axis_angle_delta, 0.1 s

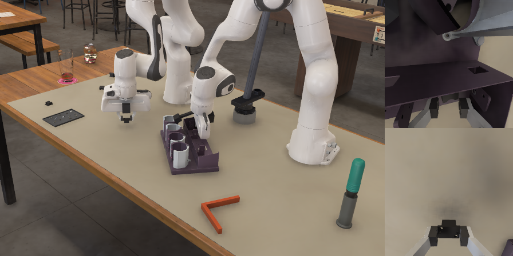R 429 -289 43, 0 0 -100, -79 62 0, 30. L 270 -22 39, -16 -21 -96, -54 -80 26, 28. Camera 1479 1068 888, -65 -61 -46, -70 72 4

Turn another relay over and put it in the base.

right position: 0.0 0.0 0.6; rotation: 0.19 -0.12 -0.97 3.1; gripper: 2.4
left position: 0.0 0.0 0.5; rotation: 0.24 0.97 -0.06 0.1
